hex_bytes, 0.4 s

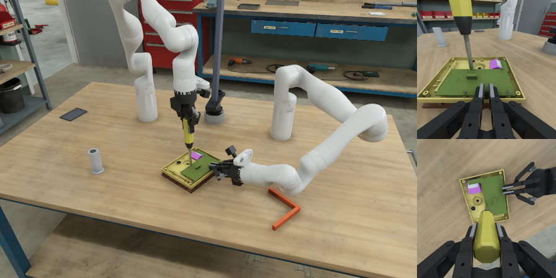R -79 597 985, 2 100 0, 61 -1 -79, 30. L 18 762 956, -73 30 61, 65 1 76, 8. Camera 812, -1 55 83, 100 1 0

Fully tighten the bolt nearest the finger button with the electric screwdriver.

9127CE6AF800800800C11800800800800800800E57
